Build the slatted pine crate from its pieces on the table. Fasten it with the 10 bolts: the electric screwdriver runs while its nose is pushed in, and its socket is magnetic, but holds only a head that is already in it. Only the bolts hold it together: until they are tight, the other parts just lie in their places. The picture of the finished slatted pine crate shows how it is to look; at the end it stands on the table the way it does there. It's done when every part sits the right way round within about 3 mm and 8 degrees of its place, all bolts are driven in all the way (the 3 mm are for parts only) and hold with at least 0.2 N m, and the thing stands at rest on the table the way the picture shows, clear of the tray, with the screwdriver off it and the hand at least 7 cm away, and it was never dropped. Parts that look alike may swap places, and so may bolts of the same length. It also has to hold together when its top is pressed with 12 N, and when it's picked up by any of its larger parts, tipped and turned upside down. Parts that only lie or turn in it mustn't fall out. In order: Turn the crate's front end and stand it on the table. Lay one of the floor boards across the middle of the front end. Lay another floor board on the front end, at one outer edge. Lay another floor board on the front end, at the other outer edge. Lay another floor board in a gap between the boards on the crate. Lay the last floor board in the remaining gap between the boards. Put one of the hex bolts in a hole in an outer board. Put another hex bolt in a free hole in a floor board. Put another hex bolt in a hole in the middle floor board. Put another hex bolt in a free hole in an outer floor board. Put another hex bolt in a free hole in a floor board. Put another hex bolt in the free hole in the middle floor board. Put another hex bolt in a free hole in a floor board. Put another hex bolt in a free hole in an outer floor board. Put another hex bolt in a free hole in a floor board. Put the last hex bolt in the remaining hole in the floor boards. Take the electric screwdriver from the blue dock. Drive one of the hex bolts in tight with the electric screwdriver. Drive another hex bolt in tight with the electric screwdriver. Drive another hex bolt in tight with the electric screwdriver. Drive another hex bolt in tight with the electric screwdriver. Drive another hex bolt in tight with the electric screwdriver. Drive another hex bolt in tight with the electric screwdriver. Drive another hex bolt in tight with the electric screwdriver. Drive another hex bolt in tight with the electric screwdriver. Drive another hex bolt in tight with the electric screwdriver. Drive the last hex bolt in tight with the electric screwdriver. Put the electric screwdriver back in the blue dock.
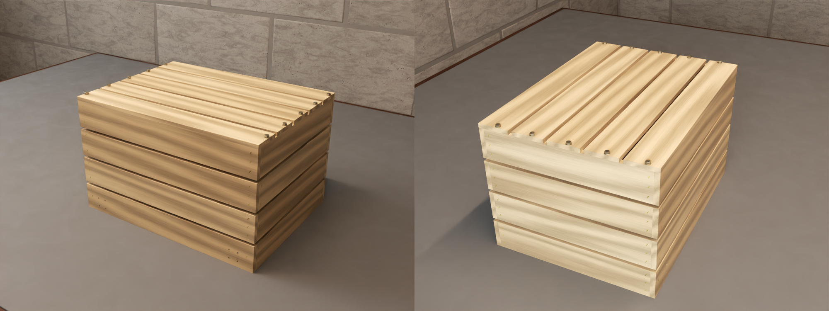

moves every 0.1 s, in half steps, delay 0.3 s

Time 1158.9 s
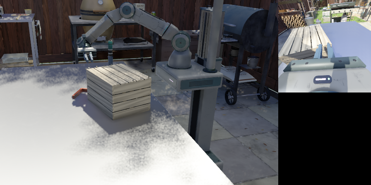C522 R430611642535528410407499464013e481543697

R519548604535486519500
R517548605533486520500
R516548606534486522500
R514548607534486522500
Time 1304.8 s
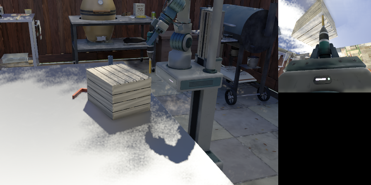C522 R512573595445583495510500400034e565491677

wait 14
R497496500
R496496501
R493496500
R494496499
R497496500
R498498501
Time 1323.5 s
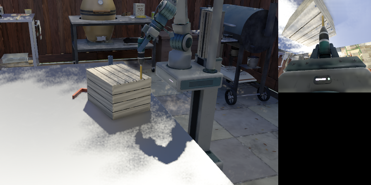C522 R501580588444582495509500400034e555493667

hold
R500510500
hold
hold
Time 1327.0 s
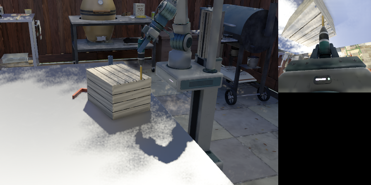C522 R501580588444582494509500400034e556492666

R500498500
R500496500
hold
R502492499499500498500
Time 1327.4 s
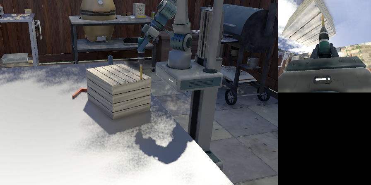C522 R501579588444582495509500400034e556492667

R502490499
hold
R501494502
R500494503
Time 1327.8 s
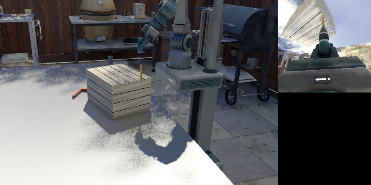C522 R501579588444583495509500400034e556492667

R500492503
R500488500
R500486500
R501486502
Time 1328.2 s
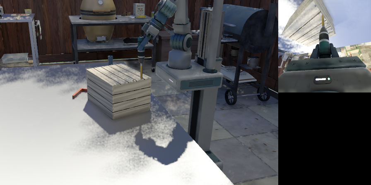C522 R501578588445583494509499400034e557492667

R501486502
R502488499
R500492500
R500494500
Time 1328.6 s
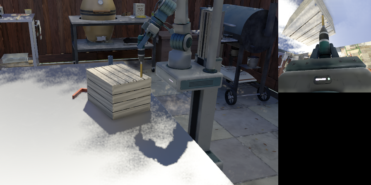C522 R501575588445583494509499400034e557492668

hold
hold
hold
hold
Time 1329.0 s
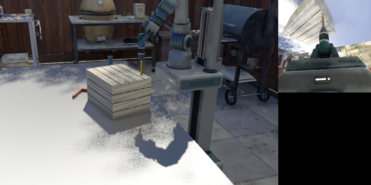C522 R501574588444583494509500400034e558492669

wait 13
R499498498
R491498494
R480500487
R466500478
R459500473
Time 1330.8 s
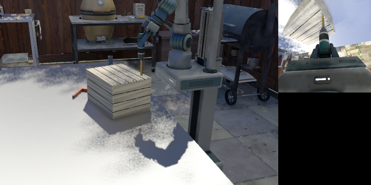C522 R501574587444583494509499400034e558492668

R466502478501500502500
R478502484
R490504490
R495508496
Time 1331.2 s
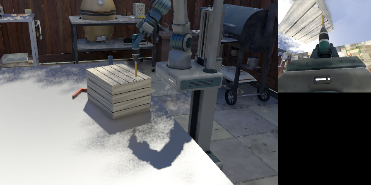C522 R493574583445583495509500400034e553493664

R498506501
R501502502
hold
hold
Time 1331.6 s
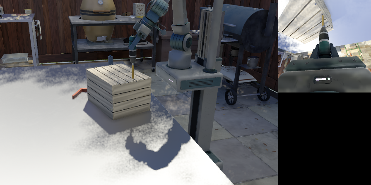C522 R491576581444583495509500400034e550494661

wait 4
R500500500
R500504500
R500510500
R500512500
R500510500
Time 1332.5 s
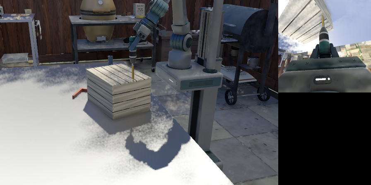C522 R491577581444583495509500400034e550494661

R500512500
R500510500
hold
R500510500
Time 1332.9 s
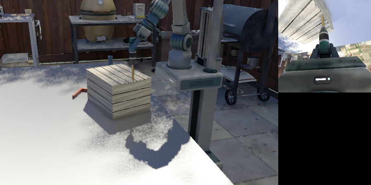C522 R491578581444582495509500400034e550495660

hold
hold
R497508500
hold
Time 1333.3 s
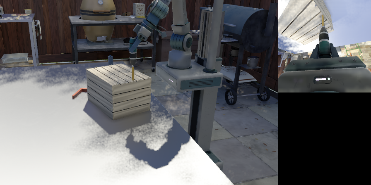C522 R491579581444583495509500400034e550495660

R499508498
R500508500
R500510500
hold
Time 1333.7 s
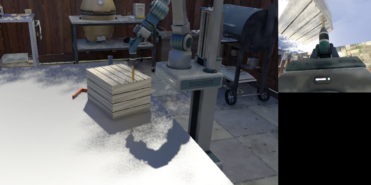C522 R491579581444583495509500400034e550495660

R497510500
hold
hold
hold
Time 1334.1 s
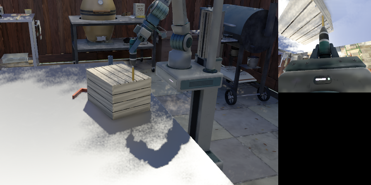C522 R491579581444582495509500400034e550495660

R497510500
hold
hold
R497510500
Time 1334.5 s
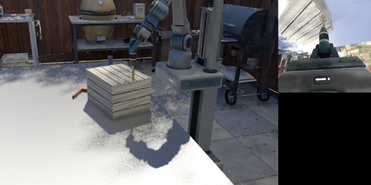C522 R491580581444583495509500400034e550495660

hold
R498510501
hold
R497510500
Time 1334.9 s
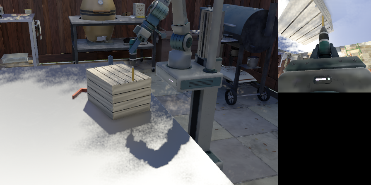C522 R491580581444583495509500400034e549495660

R497510500
hold
hold
R497512500
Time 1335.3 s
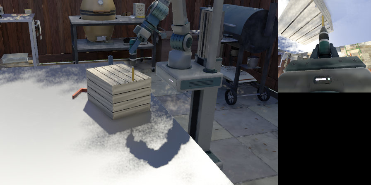C522 R491580581444583495509500400034e550495660

hold
R497510500
hold
hold
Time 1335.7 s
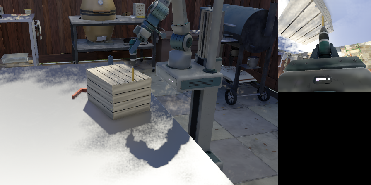C522 R491580581444583495509500400034e549495659

R498510501
hold
hold
R497510500
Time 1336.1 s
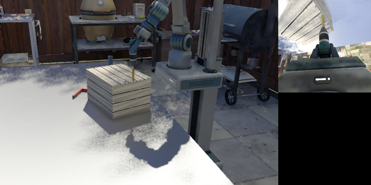C522 R491580581444583495509500400034e549495659

hold
R497512500
hold
hold
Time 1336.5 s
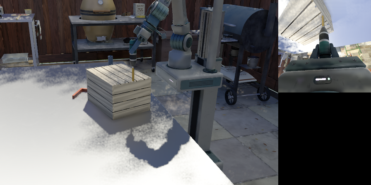C522 R491580581444583495509500400034e549495659

R497510500
hold
hold
hold
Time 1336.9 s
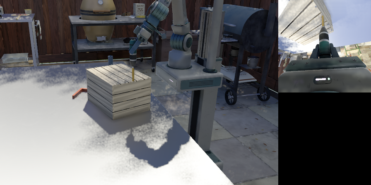C522 R491580581444582494510500401034e549495659

hold
hold
Re514502492
hold
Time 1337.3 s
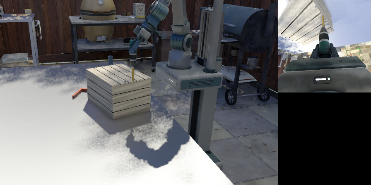C522 R491580581444583495509500400034e549495659

hold
hold
R497508500
R498504501
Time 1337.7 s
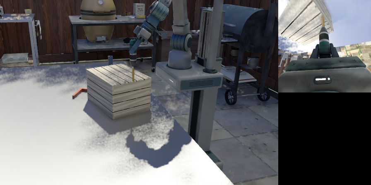C522 R491580581444582495509500400034e551495659

R499500498
R499498498
R499498498
R500496500
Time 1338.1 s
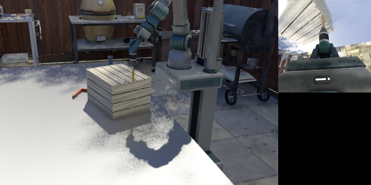C522 R491580581444583495509500400034e551495659

R498496501
R498494501
R498492501
R500490500
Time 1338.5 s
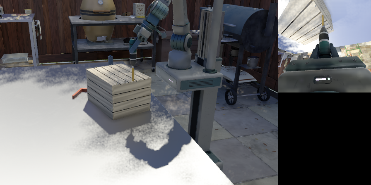C522 R491579581444583495509501400034e552495659

R500488500
R503490500
R501494502
R500494500
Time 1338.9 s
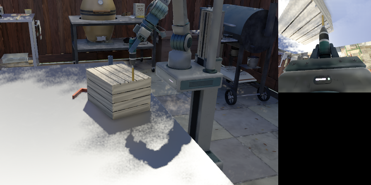C522 R491579581444583495509500400034e552495659

R500492500
R503490500
R503488500
R503486500
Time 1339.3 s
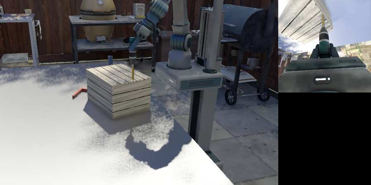C522 R491577581444583495509500400034e552495660

R501486502
R500488500
R500492500
R500496500
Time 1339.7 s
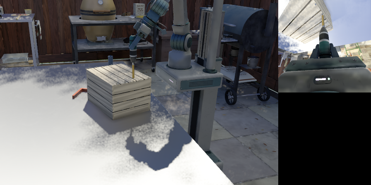C522 R491575581444583495509500400034e552494660

hold
hold
hold
hold
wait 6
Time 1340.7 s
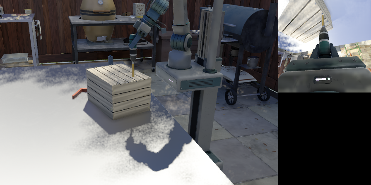C522 R491574581444583495509500400034e553494661

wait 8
R495498496
R484498489
R470498480
R461500475
R462502476
R471504482
R483506491
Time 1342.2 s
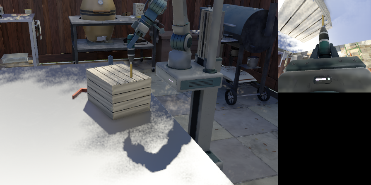C522 R489574579444583495509500400034e551495658

R492508496
R498506501
R501502502499500498500
R503500500
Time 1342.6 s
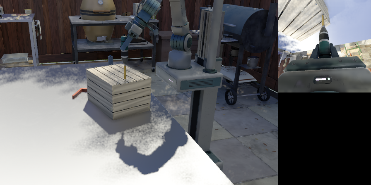C522 R481575574444583495509500400034e546497654

hold
hold
hold
hold
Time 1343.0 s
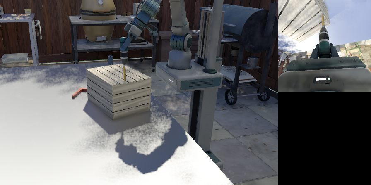C522 R481576574445583494509499400034e546498653

hold
hold
hold
hold
R498498501
R497498502
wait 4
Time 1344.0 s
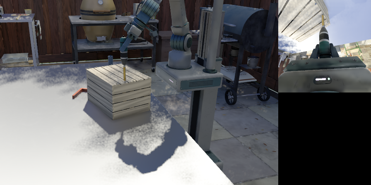C522 R480577574444583494509500400034e546498653

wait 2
R500500500
R500506500
R501510502
R503512500
R501514502
R500512500
hold
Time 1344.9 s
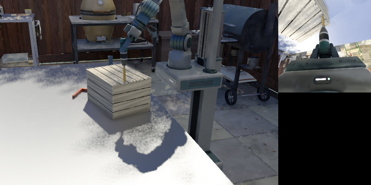C522 R480578574444583494509499400034e546498653

R502510499
hold
R500510497
R497512500
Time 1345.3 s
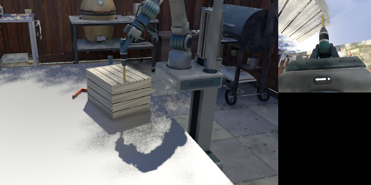C522 R480578575444583495509500400034e546498653

hold
hold
hold
hold
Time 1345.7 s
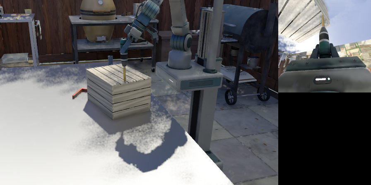C522 R480579575444583494509499400034e546498653

hold
R499510498
R497512500
hold
